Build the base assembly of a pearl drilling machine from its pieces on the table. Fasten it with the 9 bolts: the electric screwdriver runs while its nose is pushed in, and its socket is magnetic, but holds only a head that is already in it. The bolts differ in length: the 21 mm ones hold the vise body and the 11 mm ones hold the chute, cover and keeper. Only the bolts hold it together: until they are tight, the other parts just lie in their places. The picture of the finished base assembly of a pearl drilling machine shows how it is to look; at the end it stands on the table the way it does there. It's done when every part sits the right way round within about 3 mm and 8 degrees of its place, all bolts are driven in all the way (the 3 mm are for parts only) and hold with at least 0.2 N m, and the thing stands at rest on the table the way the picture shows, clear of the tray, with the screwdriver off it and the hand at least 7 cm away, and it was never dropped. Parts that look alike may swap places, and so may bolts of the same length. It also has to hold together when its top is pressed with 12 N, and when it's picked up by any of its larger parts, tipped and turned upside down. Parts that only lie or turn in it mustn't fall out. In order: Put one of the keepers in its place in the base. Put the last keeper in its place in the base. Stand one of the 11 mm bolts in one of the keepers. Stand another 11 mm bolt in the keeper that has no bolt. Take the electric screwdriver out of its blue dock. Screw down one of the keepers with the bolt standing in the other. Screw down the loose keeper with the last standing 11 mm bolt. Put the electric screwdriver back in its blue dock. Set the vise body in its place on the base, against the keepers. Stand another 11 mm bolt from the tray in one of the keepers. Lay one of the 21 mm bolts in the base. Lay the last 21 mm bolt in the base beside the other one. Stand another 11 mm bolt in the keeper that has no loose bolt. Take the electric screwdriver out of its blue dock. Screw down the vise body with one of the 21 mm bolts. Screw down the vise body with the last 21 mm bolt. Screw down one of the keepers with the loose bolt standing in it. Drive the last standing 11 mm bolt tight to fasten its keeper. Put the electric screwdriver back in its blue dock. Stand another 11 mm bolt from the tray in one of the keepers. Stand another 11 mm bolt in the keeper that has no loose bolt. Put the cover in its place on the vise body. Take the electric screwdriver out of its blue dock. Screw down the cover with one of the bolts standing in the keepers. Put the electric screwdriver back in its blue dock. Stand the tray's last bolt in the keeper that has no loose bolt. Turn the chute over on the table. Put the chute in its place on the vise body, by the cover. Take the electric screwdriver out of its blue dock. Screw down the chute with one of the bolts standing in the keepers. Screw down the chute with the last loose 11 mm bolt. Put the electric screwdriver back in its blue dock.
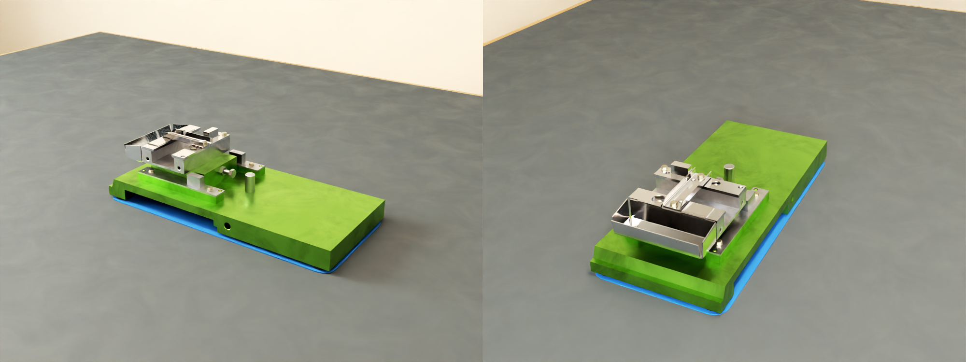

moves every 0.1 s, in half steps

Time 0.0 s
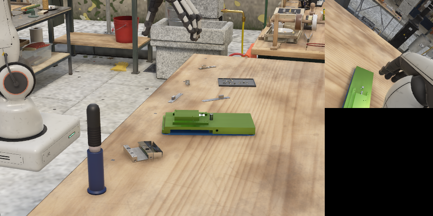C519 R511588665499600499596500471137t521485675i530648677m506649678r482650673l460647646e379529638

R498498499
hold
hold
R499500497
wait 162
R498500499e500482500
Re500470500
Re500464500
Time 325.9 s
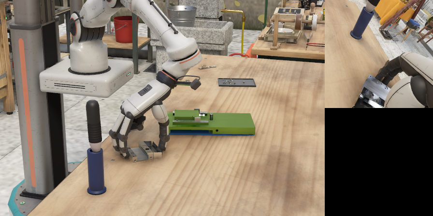C519 R490657600500600501407500464090t522510677i534621678m509622678r486557594l470556585e470561703

Rt500505500m500495500
Rt500502500i500498500m500499499
Rt500511500i499492500m500495499r500500497l500500498
Rt501521499i499488500m500490498r500500496l501500496
Rt501526498i499486499m500487498r500500496
Rr500500496l501501496
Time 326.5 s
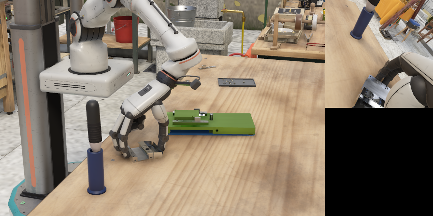C519 R490658600500600501407500464086t522513677i534619678m509620678r486557590l470556581e470561703

Rt501526497i499485499m500487498r500500496l501501496
Rr499500496
Rr499501496l500501497
Rr500501496l500501497
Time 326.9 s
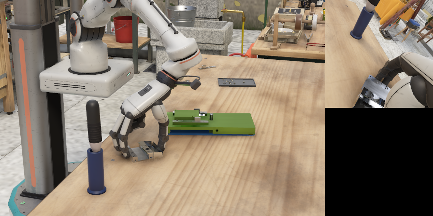C519 R490658600500600501407500464085t521513676i534619678m509620678r486557585l470557577e470561703

Rr500501496l500501497
Rt502526498r500501497l500501497
Rr499501497
Rr499502498l500501498
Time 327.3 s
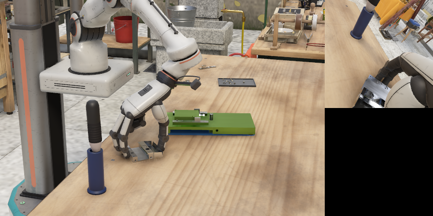C519 R490658600500600501407500464085t521513676i534619678m509619678r486558581l469559573e470561703

R498494504
R500480504r500502499
R501462503r500502499
R501456503
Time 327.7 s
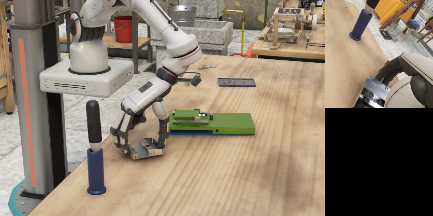C519 R490654600500600501407500464085t522513676i534619678m509619678r486560580l469559572e470560704

R499464502
R500478500
hold
hold
